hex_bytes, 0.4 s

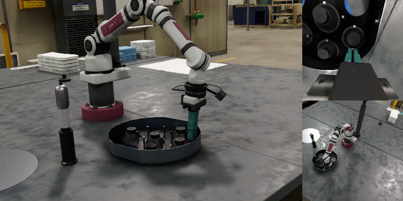R 111 411 1036, -9 99 6, 59 0 80, 6. Camera 435, -1 27 96, 100 5 0

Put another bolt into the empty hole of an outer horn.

8068007CF800800800F18
